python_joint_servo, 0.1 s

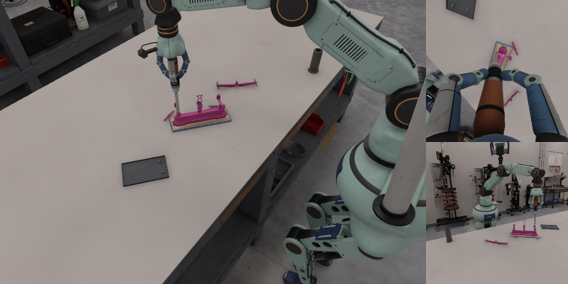R joints -16 45 50 -3 77 66, 609 173 232, -2 -1 -100, 64 -76 0, 22, tips 0 -25 145, 15 7 144, -15 7 144. Torso joints 253. Base. Camera -13 787 836, 42 -55 -73, -80 -60 -1
arm.servo_j([-0.281, 0.781, 0.881, -0.054, 1.347, 1.160])
arm.gripper.move(0.022)
arm.move_thumb(0.000, -0.025, 0.145)
arm.move_index(0.015, 0.007, 0.144)
arm.move_middle(-0.015, 0.007, 0.144)
torso.move(0.253)
base.move(0.000, 0.000, 0.000)

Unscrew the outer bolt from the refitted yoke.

arm.servo_j([-0.272, 0.771, 0.897, -0.034, 1.344, 1.574])
arm.gripper.move(0.008)
arm.move_thumb(-0.002, 0.005, 0.129)
arm.move_index(-0.002, -0.006, 0.132)
arm.move_middle(0.011, -0.018, 0.119)
